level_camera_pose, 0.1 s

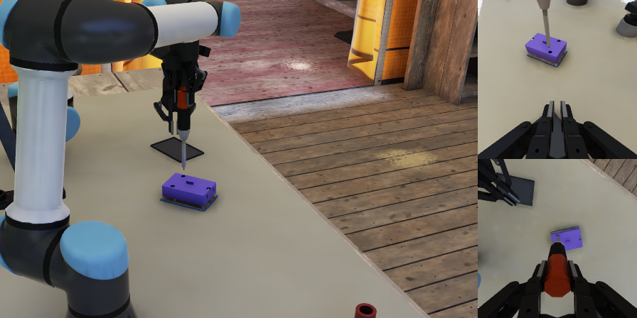R -117 593 1520, 0 100 1, 82 0 -57, 32. L -158 766 1708, 6 71 -70, -100 0 -8, 10. Camera 876, 2 45 89, 100 -4 0
R471648630500600501582500443032 L460692677506571430400500492010

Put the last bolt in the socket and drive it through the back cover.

R471648630500600500582500443023 L457689681505582444400500492011
